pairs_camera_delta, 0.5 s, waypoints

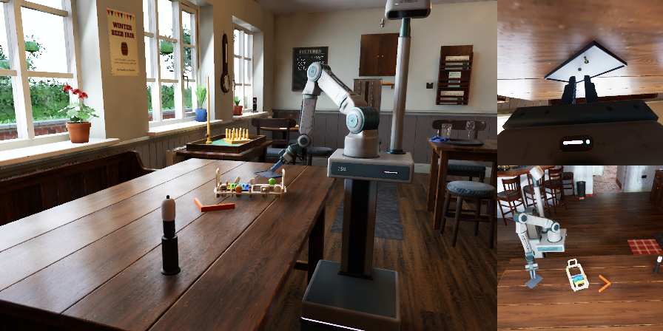R 134 19 2026, -71 66 22, -13 19 -97, 14. Base. Camera 444, 0 -98 -19

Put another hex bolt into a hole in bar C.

position x=+2 y=+8 z=+2 rotation rx=+1.2 ry=+1.2 rz=+6.1 | base forward=+0 left=+0 turn_left=+0.0
